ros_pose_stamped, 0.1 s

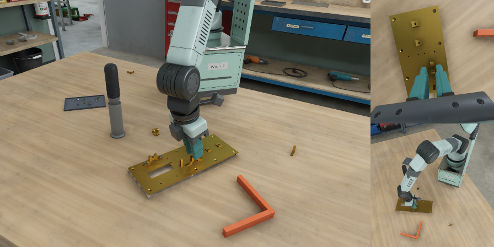R 179 421 55, -25 -8 -96, -30 95 0, 19. Camera 400 960 506, -28 -80 -53, -95 31 4
pose: {position: {x: 0.1790, y: 0.4206, z: 0.0552}, orientation: {x: 0.151, y: -0.980, z: 0.020, w: 0.131}}
gripper: {position: 0.0186}

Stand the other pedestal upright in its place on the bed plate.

pose: {position: {x: 0.1786, y: 0.4215, z: 0.0446}, orientation: {x: 0.151, y: -0.980, z: 0.020, w: 0.131}}
